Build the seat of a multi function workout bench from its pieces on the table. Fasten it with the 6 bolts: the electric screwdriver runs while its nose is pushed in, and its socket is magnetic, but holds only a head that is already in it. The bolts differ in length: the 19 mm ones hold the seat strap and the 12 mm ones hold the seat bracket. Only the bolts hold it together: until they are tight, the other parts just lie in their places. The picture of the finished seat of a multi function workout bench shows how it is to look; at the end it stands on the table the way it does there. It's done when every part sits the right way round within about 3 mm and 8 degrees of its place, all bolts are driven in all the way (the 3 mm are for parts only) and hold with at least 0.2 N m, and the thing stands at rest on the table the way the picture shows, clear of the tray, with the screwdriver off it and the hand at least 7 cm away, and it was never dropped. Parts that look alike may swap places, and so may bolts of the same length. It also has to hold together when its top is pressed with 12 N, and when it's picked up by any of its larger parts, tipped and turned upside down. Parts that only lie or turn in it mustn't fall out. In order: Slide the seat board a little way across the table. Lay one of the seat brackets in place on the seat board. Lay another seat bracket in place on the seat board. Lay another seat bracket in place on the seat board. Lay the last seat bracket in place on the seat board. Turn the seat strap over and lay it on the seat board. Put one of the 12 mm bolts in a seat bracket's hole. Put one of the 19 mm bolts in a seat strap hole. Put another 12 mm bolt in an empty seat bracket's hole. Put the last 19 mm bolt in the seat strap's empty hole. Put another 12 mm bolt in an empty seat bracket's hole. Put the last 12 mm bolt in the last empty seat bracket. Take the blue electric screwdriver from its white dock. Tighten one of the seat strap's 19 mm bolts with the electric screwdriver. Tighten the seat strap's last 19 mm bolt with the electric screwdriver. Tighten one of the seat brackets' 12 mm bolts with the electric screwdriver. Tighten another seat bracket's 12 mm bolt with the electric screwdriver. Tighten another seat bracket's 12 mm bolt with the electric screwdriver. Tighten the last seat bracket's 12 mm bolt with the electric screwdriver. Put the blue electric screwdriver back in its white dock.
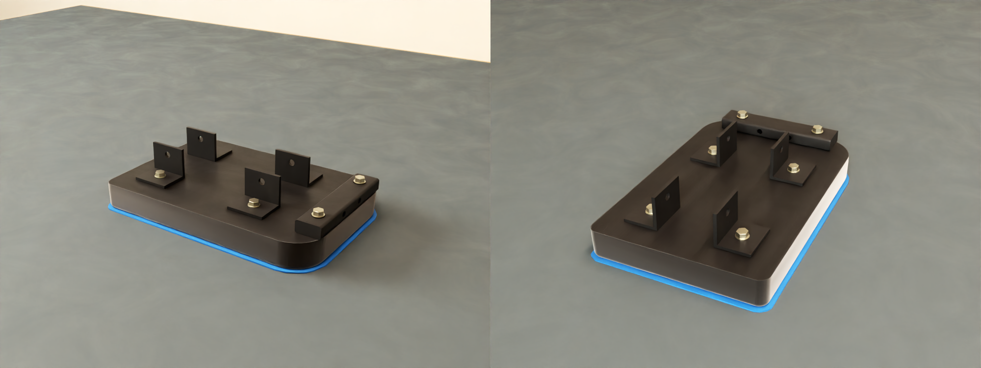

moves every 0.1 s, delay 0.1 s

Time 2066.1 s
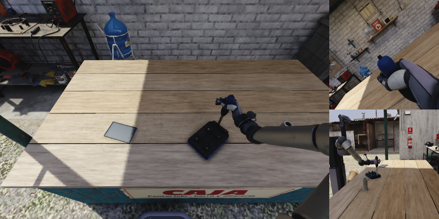C550 R558616362413501549549503587000t512540601i517539604m504539602r490537600e594559276 E500550

hold
hold
hold
hold
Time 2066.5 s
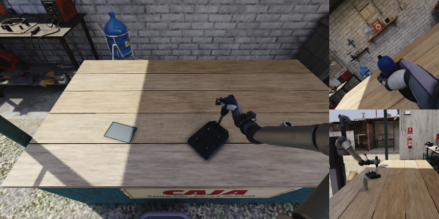C550 R558616362413501549549503587000t512540601i517539604m504539602r490537600e594559276 E500550

hold
hold
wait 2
R500499499
hold
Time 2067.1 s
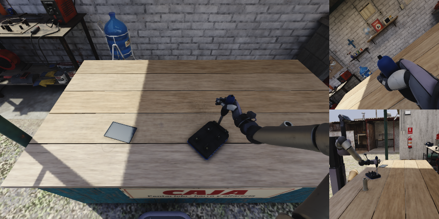C550 R558616362413501549549503587000t512540601i517539604m504539602r490537600e594559276 E500550

R499500499501500500500
hold
R498500498
R498500498
